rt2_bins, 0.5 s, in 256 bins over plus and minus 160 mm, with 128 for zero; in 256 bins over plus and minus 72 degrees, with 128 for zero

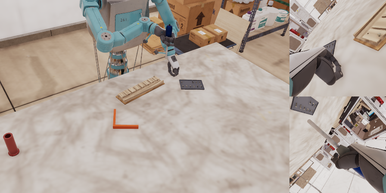R 537 22 312, 93 -35 -4, 35 94 -2, 0, tips 37 64 103, 20 34 73, 5 33 72. L 454 146 -2, 0 0 -100, -100 -1 0, 0, tips 18 -40 106, 19 -52 108, 6 -43 70. Base. Camera 1548 -922 1060, -61 47 -64, 57 82 6

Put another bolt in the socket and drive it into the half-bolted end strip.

0 128 128 128 128 128 128 255 128 128 128 128 128 128 128 128 128 128 128 128 128 128 128 255 128 131 128 127 124 128 128 128 128 128 128 128
